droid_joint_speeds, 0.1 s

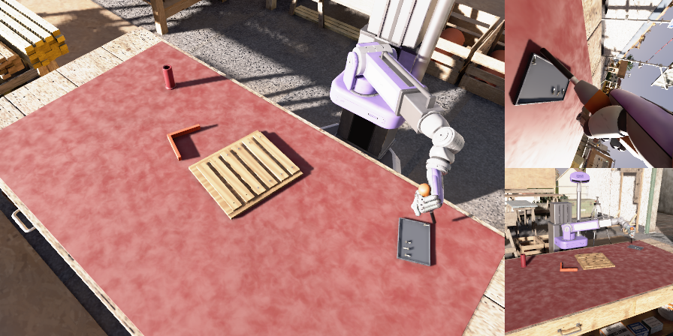R joints -49 102 103 -40 -54 -27, 615 445 126, 72 -44 -54, 47 88 -9, 0, tips 37 65 102, 19 31 73, 5 29 74, -8 26 69, -20 27 68. Torso joints 400. Base. Camera 1391 502 1092, -48 -41 -77, -64 77 0

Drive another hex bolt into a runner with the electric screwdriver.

[0.16, -0.01, 0.008, 0.44, -0.19, 0.33, 1.00, 0.000, 0.000, 0.000, 0.000, 0.000, 0.000, 0.000, 0.000, 0.000, 0.000, 0.000, 0.000, 0.000, 0.000, 0.000, 0.000, 0.000, 0.000, 0.00]
